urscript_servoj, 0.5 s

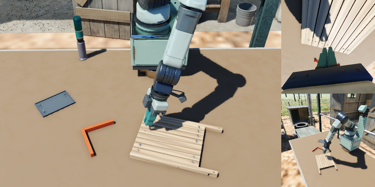R joints -25 52 -25 117 14 12 70, 434 -58 76, 8 -28 -96, 96 26 1, 6. Camera 1209 -91 915, -74 0 -67, 1 100 0
servoj([-0.4442, 0.9136, -0.4441, 2.0370, 0.2508, 0.2142, 1.2295])
rq_move(239)

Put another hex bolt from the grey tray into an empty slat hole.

servoj([-0.4277, 0.9445, -0.4265, 2.0262, 0.2586, 0.1913, 1.2266])
rq_move(255)
